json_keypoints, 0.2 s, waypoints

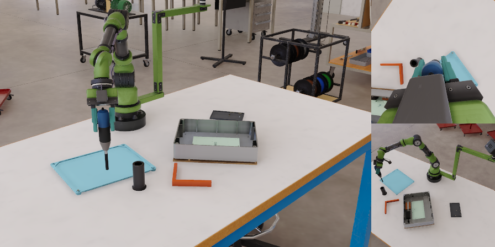R 395 -389 221, 36 -28 -89, -61 -79 -1, 42. Camera 1523 -1155 803, -65 65 -39, 71 71 0
{"arm": {"points": [351.2, -356.3, 328.1, 413.5, -365.1, 221.4, 375.7, -413.7, 221.1]}}

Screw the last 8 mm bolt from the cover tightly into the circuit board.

{"arm": {"points": [328.7, -408.5, 328.3, 388.2, -417.7, 221.3, 358.6, -460.2, 221.1]}}
